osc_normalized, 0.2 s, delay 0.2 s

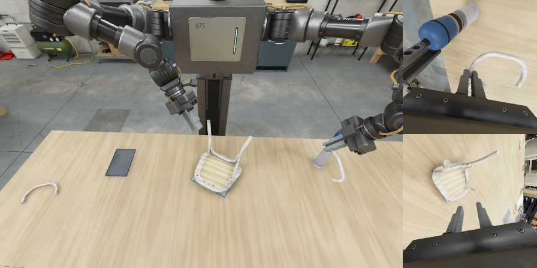R 455 -69 252, 40 48 -78, 34 71 61, 30. L 484 404 197, -20 -42 -88, 98 -10 -18, 8. Base. Camera 910 -15 713, -67 -5 -74, -5 100 -2

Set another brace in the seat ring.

[0.095, 0.264, -0.016, -0.011, -0.018, -0.022, 0.45, -0.035, -0.283, 0.039, -0.121, -0.023, -0.091, 0.99, 0.000, 0.000, 0.000]
